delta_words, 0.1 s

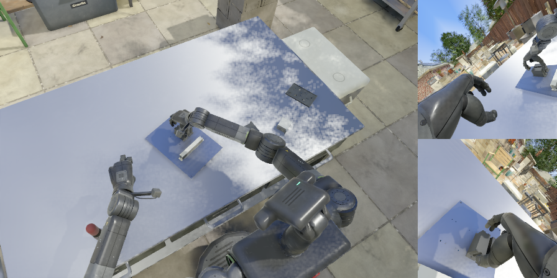R -85 1172 727, -3 100 3, -74 -4 68, 67, tips 14 6 124, 23 88 125, 6 88 125, -10 41 64, -22 39 57. L -244 987 428, -10 91 41, 23 42 -88, 43, tips 15 -18 125, 24 -76 125, 6 -76 125, -10 -40 66, -21 -39 59. Base. Camera 1244, 4 87 50, 100 -4 0

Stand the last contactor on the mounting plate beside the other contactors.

R up 26 tipaway 0 close 1t500501500m500500500r500500502l500500502 L right 0 open 1t499500500i500501500r500500500l500500500 B500500500
